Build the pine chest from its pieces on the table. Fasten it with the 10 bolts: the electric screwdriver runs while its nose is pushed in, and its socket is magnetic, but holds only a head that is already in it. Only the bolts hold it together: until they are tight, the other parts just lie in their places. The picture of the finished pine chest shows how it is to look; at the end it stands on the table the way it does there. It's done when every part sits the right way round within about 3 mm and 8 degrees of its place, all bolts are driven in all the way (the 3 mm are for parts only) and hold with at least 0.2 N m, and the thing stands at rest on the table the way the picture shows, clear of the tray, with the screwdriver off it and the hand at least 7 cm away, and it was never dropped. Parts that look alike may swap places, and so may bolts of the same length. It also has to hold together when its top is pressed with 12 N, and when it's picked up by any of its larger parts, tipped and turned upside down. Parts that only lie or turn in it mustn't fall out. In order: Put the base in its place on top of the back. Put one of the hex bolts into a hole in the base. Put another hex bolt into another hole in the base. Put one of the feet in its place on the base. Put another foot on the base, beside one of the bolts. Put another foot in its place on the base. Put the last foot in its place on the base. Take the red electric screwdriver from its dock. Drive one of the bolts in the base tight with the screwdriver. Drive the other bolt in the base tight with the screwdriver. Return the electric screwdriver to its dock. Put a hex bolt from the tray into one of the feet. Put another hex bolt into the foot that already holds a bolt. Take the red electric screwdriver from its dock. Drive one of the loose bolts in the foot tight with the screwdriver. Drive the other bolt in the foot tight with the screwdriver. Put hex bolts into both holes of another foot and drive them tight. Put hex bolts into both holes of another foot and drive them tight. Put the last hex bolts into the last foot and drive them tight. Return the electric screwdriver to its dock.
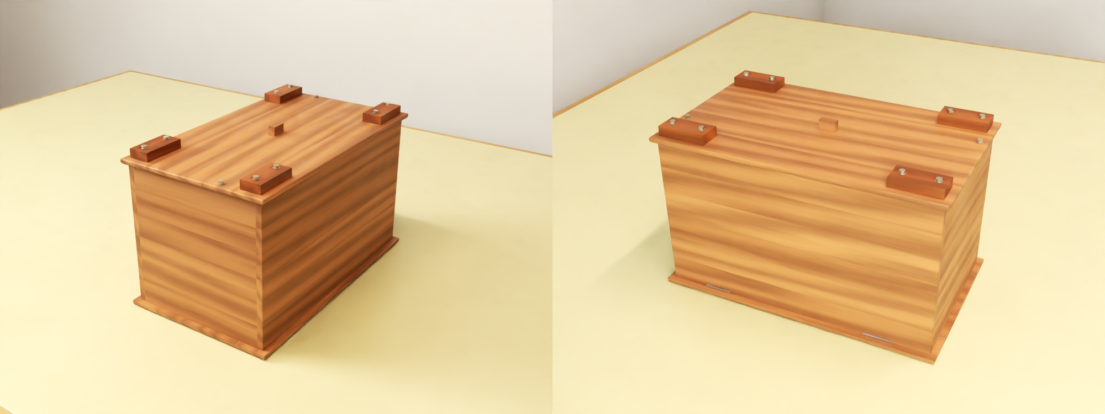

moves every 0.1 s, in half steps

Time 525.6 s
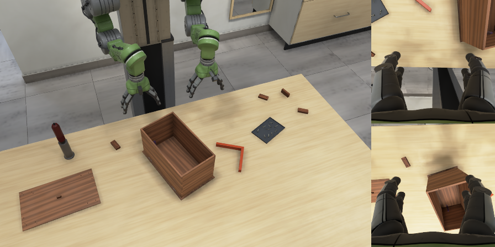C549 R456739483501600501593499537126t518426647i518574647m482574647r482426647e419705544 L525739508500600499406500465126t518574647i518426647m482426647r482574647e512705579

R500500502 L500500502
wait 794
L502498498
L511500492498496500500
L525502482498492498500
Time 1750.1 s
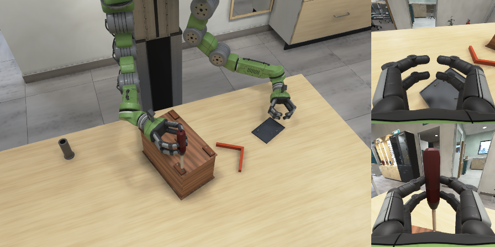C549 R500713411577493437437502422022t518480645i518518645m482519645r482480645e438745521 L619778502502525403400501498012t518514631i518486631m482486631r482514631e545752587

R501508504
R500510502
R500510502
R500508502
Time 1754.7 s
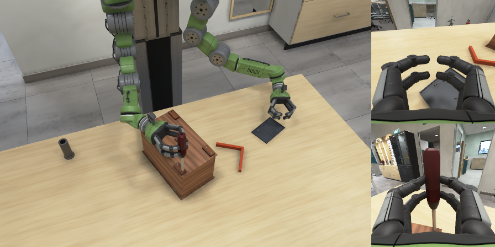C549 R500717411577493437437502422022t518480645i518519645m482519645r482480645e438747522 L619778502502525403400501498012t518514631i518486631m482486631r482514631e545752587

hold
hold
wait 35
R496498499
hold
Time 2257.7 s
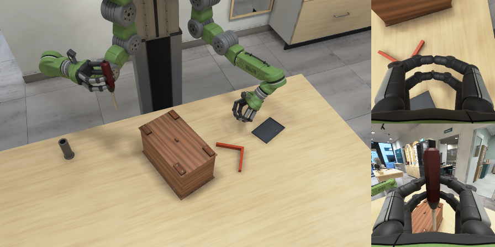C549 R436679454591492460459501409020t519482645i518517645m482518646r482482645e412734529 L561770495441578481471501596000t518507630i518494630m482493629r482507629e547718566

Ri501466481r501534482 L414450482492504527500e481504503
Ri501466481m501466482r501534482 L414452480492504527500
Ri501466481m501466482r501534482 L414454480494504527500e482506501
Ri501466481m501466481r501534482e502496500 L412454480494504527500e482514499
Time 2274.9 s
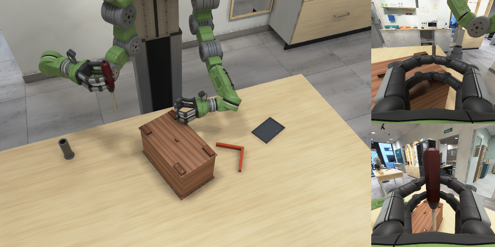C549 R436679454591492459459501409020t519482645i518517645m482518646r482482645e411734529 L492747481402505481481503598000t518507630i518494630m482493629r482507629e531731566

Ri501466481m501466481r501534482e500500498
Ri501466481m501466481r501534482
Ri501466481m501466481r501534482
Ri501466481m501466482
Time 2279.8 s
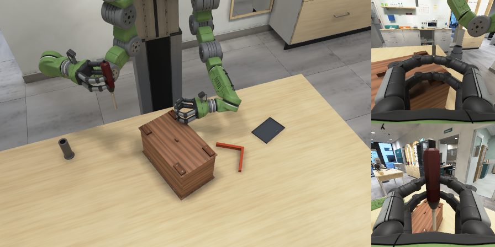C549 R436679454591492459459501409020t519482645i518517645m482518646r482482645e411734529 L492748481402505481481503598000t518507630i518494630m482493629r482507629e531732566

Ri501466481m501466482
Ri501466481m501466481r501534482 Le500514502
Ri501466481m501466481r501534482e500498498
Ri501466481m501466482
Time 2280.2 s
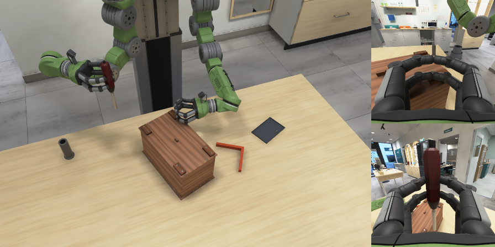C549 R436679454591492460459501409020t519482645i518517645m482518646r482482645e411735529 L492748481402505481481503598000t518507630i518494630m482493629r482507629e531733566

Ri501466481m501466482r501534483
Ri501466481m501466481r501534482
Ri501466481m501466481r501534482
Ri501466481m501466482r501534482
Ri501466481m501466482r501534482
Ri501466481m501466482r501534482
Ri501466481m501466482r501534482
Ri501466481m501466482r501534482
Ri501466481m501466482r501534482 L502500502
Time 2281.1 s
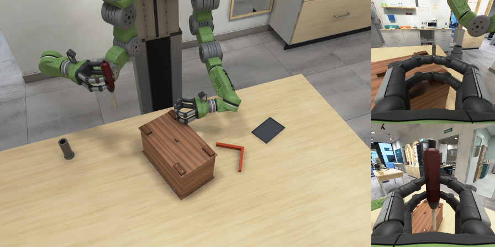C549 R436679454591492460459501409020t519481645i518517645m482518646r482482645e411734529 L492748481402505481481503598000t518507630i518494630m482493629r482507629e531732566

Ri501466481m501466482r501534482 L502502502
Ri501466481m501466482r501534482
Ri501466481m501466482r501534482
Ri501466481m501466482r501534482 Lt500500499i500500499m500500499r500501500
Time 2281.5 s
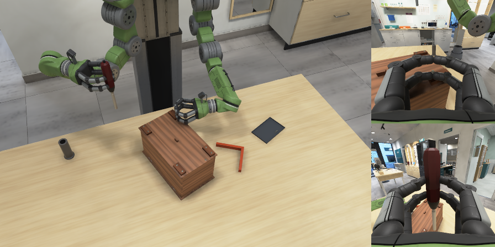C549 R436679454591492459459501409020t519481645i518517645m482518646r482482645e411734529 L492749481402505481481503598000t518507630i518494630m482493629r482507629e531732566

Ri501466481m501466482r501534482 Lt500504500i500495500m500496501r500504501
Ri501466481m501466482r501534482 Lt500507500i500492500m500493501r500507501
Ri501466481m501466482r501534482
Ri501466481m501466482r501534482
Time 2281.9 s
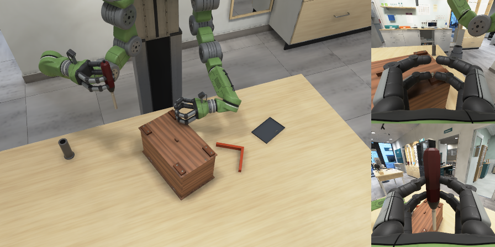C549 R436679454591492459459501409020t519481645i518517645m482518646r482482645e411734529 L492749481402505481481503598009t518513630i518488630m482488630r482512630e531732566

Ri501466481m501466482r501534482
Ri501466481m501466482r501534482
Ri501466481m501466482r501534482
Ri501466481m501466482r501534482 L501494504
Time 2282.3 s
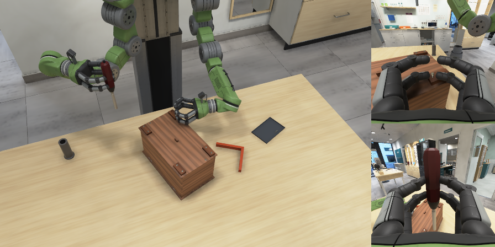C549 R436679454591492459459501409020t519481645i518517645m482518646r482482645e411734529 L492749481402505481481503598012t518514630i518486630m482486630r482513630e531732566

Ri501466481m501466482r501534482 L501492504
Ri501466481m501466482r501534482 L502492502
Ri501466481m501466482r501534482
Ri501466481m501466482r501534482
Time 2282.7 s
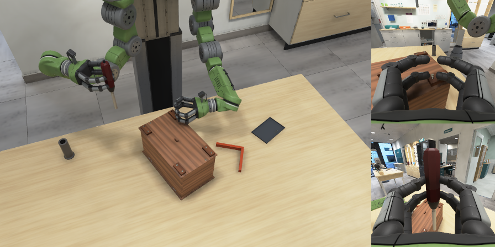C549 R436679454591492459459501409020t519481645i518517645m482518646r482482645e412734529 L492748481402505481481503598012t518514630i518486630m482486630r482514630e531732566

Ri501466481m501466482r501534482
Ri501466481m501466482r501534482 Le499526504
Ri501466481m501466482r501534482e500500498
Ri501466481m501466482r501534482 Le500514502
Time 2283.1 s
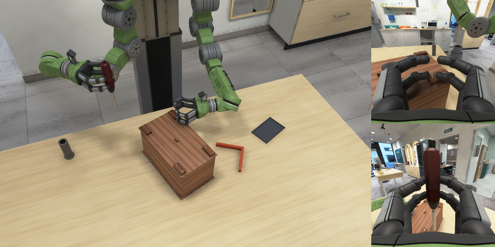C549 R436680454591492459459502409020t519481645i518517645m482518646r482482645e411735529 L492748481402505481481503598012t518514630i518486630m482486630r482514630e531735566

Ri501466481m501466482r501534482e504492503
Ri501466481m501466482r501534482
Ri501466481m501466482r501534482
Ri501466481m501466482r501534482
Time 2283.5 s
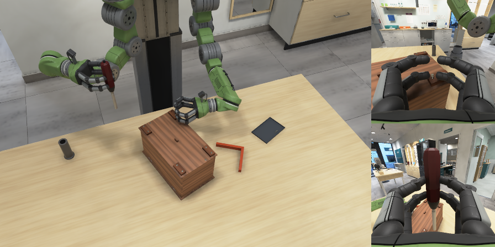C549 R436679454591492459459501409020t519481645i518517645m482518646r482482645e411734529 L492748481402505481481503598012t518514630i518486630m482486630r482514630e531735566

Ri501466481m501466482r501534482
Ri501466481m501466482r501534482
Ri501466481m501466482r501534482
Ri501466481m501466482r501534482
Ri501466481m501466482r501534482
Ri501466481m501466482r501534482
Ri501466481m501466482r501534482
Ri501466481m501466482r501534482
Ri501466481m501466482r501534482
Ri501466481m501466482r501534482
Ri501466481m501466482r501534482
Ri501466481m501466482r501534482
Ri501466481m501466482r501534482
Ri501466481m501466482r501534482
Ri501466481m501466482r501534482
Ri501466481m501466482r501534482
Ri501466481m501466482r501534482
Ri501466481m501466482r501534482
Ri501466481m501466482r501534482
Ri501466481m501466482r501534482
Ri501466481m501466482r501534482
Ri501466481m501466482r501534482
Ri501466481m501466482r501534482
Ri501466481m501466482r501534482
Ri501466481m501466482r501534482
Ri501466481m501466482r501534482
Ri501466481m501466482r501534482
Ri501466481m501466482r501534482
Ri501466481m501466482r501534482
Ri501466481m501466482r501534482
Ri501466481m501466482r501534482
Ri501466481m501466482r501534482
Ri501466481m501466482r501534482
Ri501466481m501466482r501534482
Ri501466481m501466482r501535482
Ri501466481m501466482r501535482
Ri501466481m501466482r501534482
Ri501466481m501466482r501534482
Ri501466481m501466482r501535482
Ri501466481m501466482r501535482
Ri501466481m501466481r501535481
Ri501466481m501466481r501535481
Ri501466481m501466482r501535482
Ri501466481m501466482r501535482
Ri501466481m501466481r501535481
Ri501466481m501466481r501535481
Ri501466481m501466481r501535481
Ri501466481m501466482r501535482
Ri501466481m501466482r501535482
Ri501466481m501466481r501535481
Ri501466481m501466481r501535481
Ri501466481m501466481r501535481
Ri501466481m501466481r501535481
Ri501466481m501466481r501535481
Ri501466481m501466481r501535481
Ri501466481m501466481r501535481
Ri501466481m501466481r501535481
Ri501466481m501466481r501535481
Ri501466481m501466481r501535481
Ri501466481m501466481r501535481
Ri501466481m501466481r501535481
Ri501466481m501466481r501535481
Ri501466481m501466481r501535481
Ri501466481m501466481r501535481
Ri501466481m501466481r501535481
Ri501466481m501466482r501535481
Ri501466481m501466482r501535481
Ri501466481m501466481r501535481
Ri501466481m501466481r501535481
Ri501466481m501466481r501535481
Ri501466481m501466482r501535481
Ri501466481m501466482r501535481
Ri501466481m501466481r501535481
Ri501466481m501466481r501535481
Ri501466481m501466482r501535481
Ri501466481m501466482r501535481
Ri501466481m501466482r501535481
Ri501466481m501466481r501535481
Rt499523489i501466481m501466481r501535481
Ri501466481m501466482r501535481
Ri501466481m501466482r501535481
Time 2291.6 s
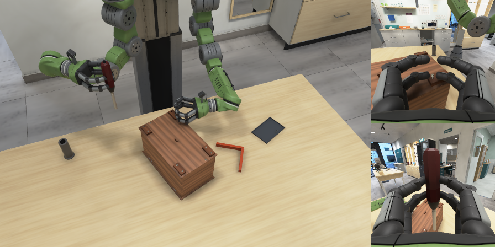C549 R436679454591492459459501409020t518481645i518517645m482518646r482482645e411734529 L492748481402505481481503598012t518514630i518486630m482486630r482514630e531735566

Rt500523489i501466481m501466481r501535481
Ri501466481m501466481r501535481
Ri501466481m501466481r501535481
Ri501466481m501466482r501535481
Ri501466481m501466482r501535481
Ri501466481m501466481r501535481
Ri501466481m501466481r501535481
Ri501466481m501466481r501535481
Ri501466481m501466482r501535481
Ri501466481m501466482r501535481
Ri501466481r501535481
Ri501466481r501535481
Ri501466481r501535481
Ri501466481
hold
hold
hold
hold
hold
hold
hold
hold
hold
hold
hold
hold
hold
hold
hold
hold
Rt501523489
hold
hold
Rt500523489
hold
hold
hold
hold
hold
hold
hold
hold
hold
hold
hold
hold
hold
hold
hold
hold
hold
hold
hold
hold
hold
hold
hold
hold
hold
hold
hold
hold
hold
hold
hold
hold
hold
hold
hold
Ri500466482
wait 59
Rr500535480
hold
hold
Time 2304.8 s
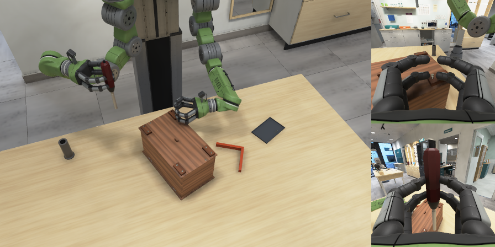C549 R436679454591492459459501409020t519481645i518517645m482518646r482482645e411734529 L492748481402505481481503598012t518514630i518486630m482486630r482514630e531735566

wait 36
L501498504498500500500
L505492505
L511488506494500497500
L521486508486500490500
L531488509475500480500
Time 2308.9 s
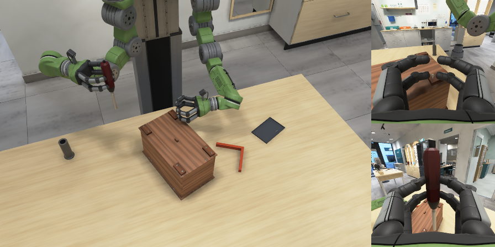C549 R436679454591492460459501409020t519481645i518517645m482518646r482482645e411734529 L494746481402508480481509598012t518514630i518486630m482486630r482514630e531734567

L543492511463500468500
L552500515454502460500
L562508516449504455500
L568514517447508451500
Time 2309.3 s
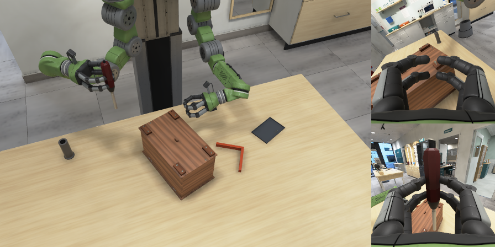C549 R436679454591492460459501409020t519481645i518517645m482518646r482482645e411734529 L503746483406524477487538592012t518514630i518486630m482486630r482514630e533734570

L576518517450512449500
L584524520452516450500
L590528521454520448500
L592530521458522448500
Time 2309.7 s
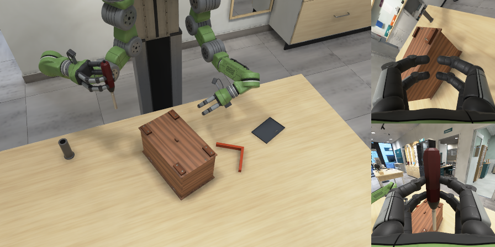C549 R436679454591492460459501409020t519481645i518517645m482518646r482482645e411734529 L522752487418549471518571568012t518514630i518486630m482486630r482514630e536734571

L596530520461524451500
L596532520467524452500t500499500i500501500
L596532520469526452500m500501500
L596536520473528453500
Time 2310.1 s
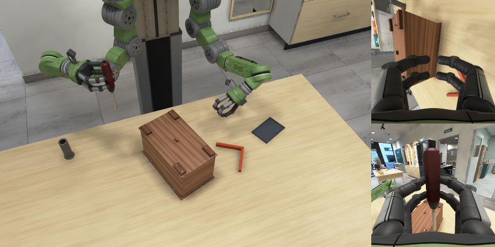C549 R436679454591492460459501409020t519481645i518517645m482518646r482482645e411734529 L540759490431565469549574546011t518514630i518486630m482486630r482514630e540736570

L594538519475530455500
L592538519479530456500
L592538519481532456500
L594538517483534455500
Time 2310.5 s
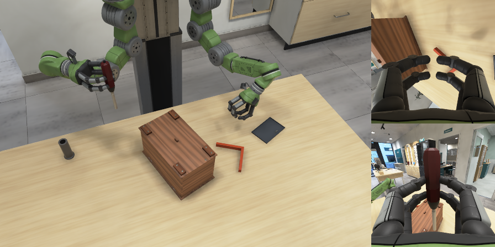C549 R436679454591492459459501409020t519481645i518517645m482518646r482482645e411734529 L560767493447579470578560519010t518513630i518487630m482487630r482514630e545738569

L594540517487536455500
L592540517489538456500
L593540515493540454500
L593540515495542455500
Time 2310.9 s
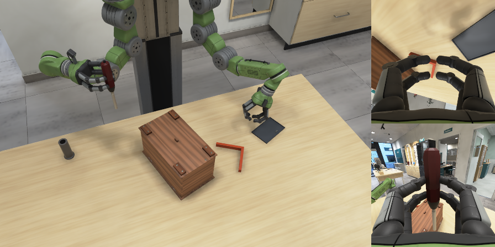C549 R436679454591492459459501409020t519481645i518517645m482518646r482482645e411734529 L580776497465590473594534491010t518513630i518487630m482487630r482514630e551742566

L593540515498544453500
L590540517502548454500
L585538516507552455500
L576536517512554453500
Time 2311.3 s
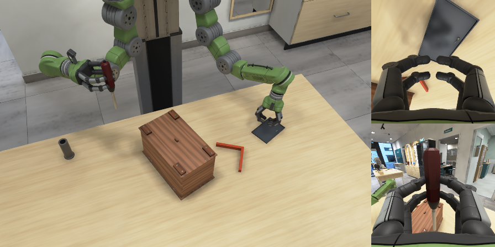C549 R436679454591492459459501409020t519481645i518517645m482518646r482482645e411734529 L602785500490598483589501454010t518513630i518487630m482487630r482514630e555746563

L567536513516556454500
L559534510519554459500
L548530506520546465500
L538526504517538472500
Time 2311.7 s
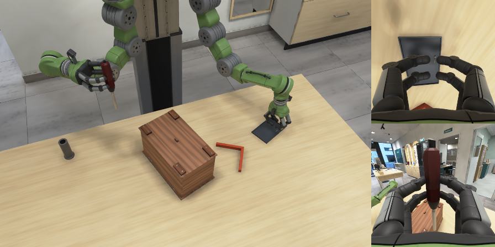C549 R436679454591492459459501409020t519481645i518517645m482518646r482482645e411734529 L616792502513599494564487424010t518513630i518487630m482487630r482514630e555748560

L524520502511526480500
L514514502506514489500
L506506501503506494500
hold
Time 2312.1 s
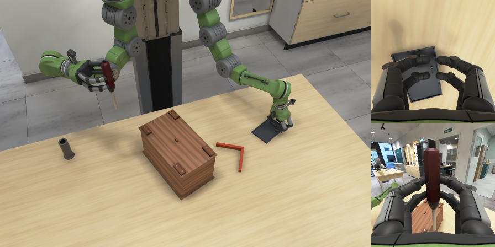C549 R436679454591492459459501409020t519481645i518517645m482518646r482482645e411734529 L620796503522598498552487415010t518513630i518487630m482487630r482514630e555748560

hold
hold
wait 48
L499500504
L501504504504500503500
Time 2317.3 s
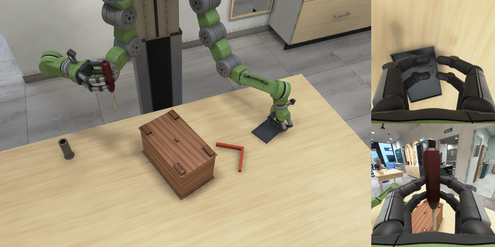C549 R436679454591492459459501409020t519481645i518517645m482518646r482482645e411734529 L620796503522597498552487415010t518513630i518487630m482487630r482514630e554748560

L503510505509500506500
L506516503514500510500
L507520505516500511500
L505516505511500508500
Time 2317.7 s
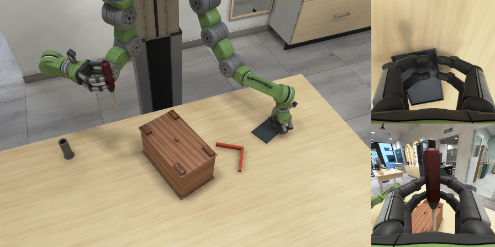C549 R436679454591492459459501409020t519481645i518517645m482518646r482482645e411734529 L621799503516598507552498415010t518513630i518487630m482487630r482514630e558744556

L499512504
L495506505
L493502507
L493500507
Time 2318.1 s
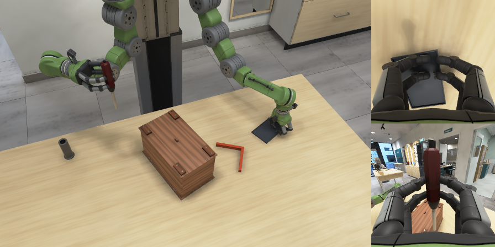C549 R436679454591492460459501409020t519481645i518517645m482518646r482482645e411734529 L620801504515598509552500415010t518513630i518487630m482487630r482514630e559744555

L493500505
L491500505
L491500507
L491500507
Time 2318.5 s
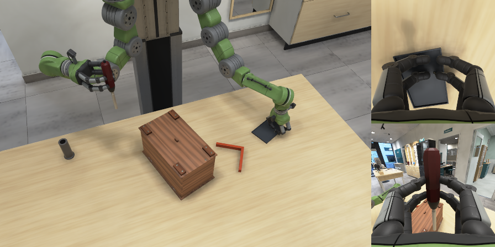C549 R436679454591492459459501409020t519481645i518517645m482518646r482482645e411734529 L619801505515598509552500415010t518513630i518487630m482487630r482514630e557745556

L491500507
L493500505
hold
L497500504
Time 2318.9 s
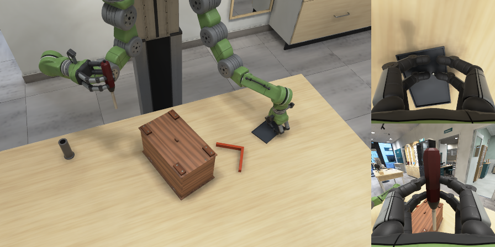C549 R436679454591492459459501409020t519481645i518517645m482518646r482482645e411734529 L617801505515598509552500415010t518513630i518487630m482487630r482514630e556746557

hold
L500498502
hold
hold
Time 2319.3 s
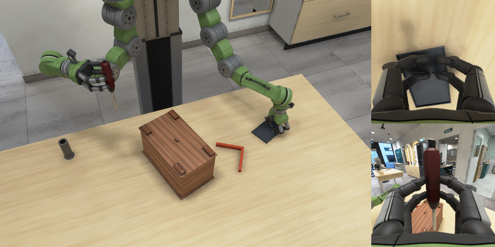C549 R436679454591492459459501409020t519481645i518517645m482518646r482482645e411734529 L617801505515598509552500415010t518513630i518487630m482487630r482514630e556746557

hold
Le500486498
Re500500498
Le500492498
hold
